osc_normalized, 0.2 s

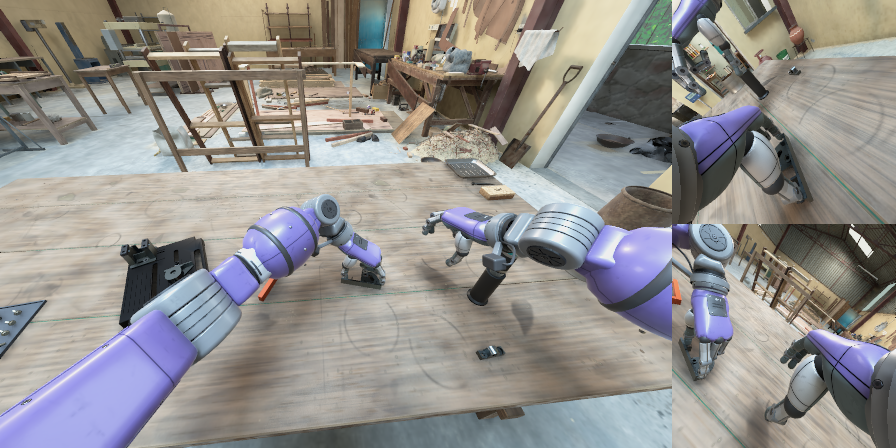R 520 -274 144, 26 5 -97, 93 25 26, 70, tips 15 4 125, 24 89 125, 6 89 126, -10 40 66. L 527 -109 24, -2 -4 -100, 28 96 -5, 55, tips 15 1 124, 15 -94 125, 7 -43 74, -10 -40 66. Base. Head -5 41. Camera 184 -7 515, 75 -7 -65, -9 -100 0

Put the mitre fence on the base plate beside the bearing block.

[0.000, 0.000, 0.000, 0.000, 0.000, 0.000, -0.46, 0.000, 0.000, 0.000, 0.000, 0.000, 0.000, 0.000, 0.000, 0.000, 0.000, 0.000, 0.000, 0.000, 0.000, 0.000, 0.000, 0.000, 0.000, -0.09, -0.001, -0.018, 0.000, 0.000, 0.016, 0.000, 0.000, 0.000, 0.000, 0.000, 0.000, 0.000, 0.000, 0.000, 0.000, 0.000, 0.000]
